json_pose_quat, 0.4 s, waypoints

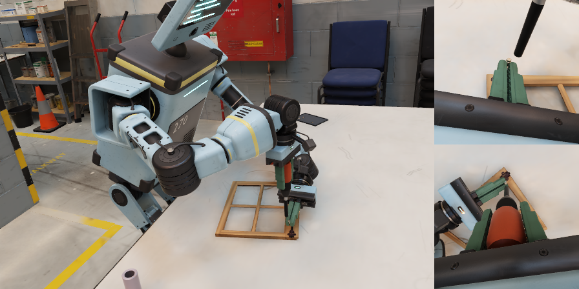R 507 -194 193, 0 1 -100, -21 -98 -1, 38. L 513 -183 51, 0 -94 -34, -100 0 0, 2. Base. Camera 775 -1096 755, -41 81 -42, 91 41 -11
{"right": {"position": [0.507, -0.194, 0.193], "rotation": [0.003, -0.995, 0.103, 0.001], "gripper": 0.038}, "left": {"position": [0.513, -0.183, 0.051], "rotation": [0.405, 0.579, -0.579, 0.406], "gripper": 0.002}, "base": [0.000, 0.000, 0.000]}

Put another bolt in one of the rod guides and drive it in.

{"right": {"position": [0.511, -0.194, 0.191], "rotation": [0.002, -0.994, 0.106, 0.000], "gripper": 0.000}, "left": {"position": [0.514, -0.182, 0.051], "gripper": 0.003}, "base": [-0.001, 0.000, 0.000]}
